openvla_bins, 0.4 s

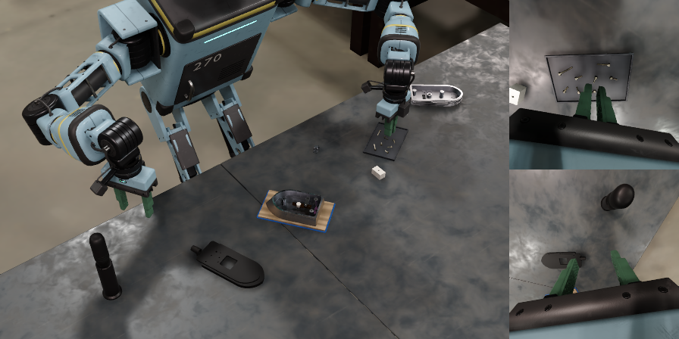R -269 86 1597, 4 72 69, -92 -24 31, 56. L 400 -117 2076, 3 73 69, 64 -54 54, 10. Base. Camera 2164, -4 -72 -69

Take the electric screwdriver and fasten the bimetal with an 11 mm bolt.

73 151 111 128 131 131 129 128 128 128 128 128 128 23 128 128 128
